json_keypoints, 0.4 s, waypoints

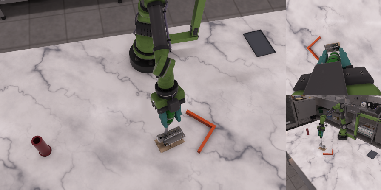R 424 -14 216, 33 9 -94, 25 -97 0, 39. Camera 816 -187 1096, -49 10 -86, 20 98 0
{"arm": {"points": [383.8, -24.8, 328.8, 416.1, 14.3, 216.1, 431.0, -42.8, 216.0]}}

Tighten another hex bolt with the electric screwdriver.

{"arm": {"points": [383.1, -23.1, 326.4, 420.2, -2.1, 213.6, 425.6, -22.8, 213.6]}}
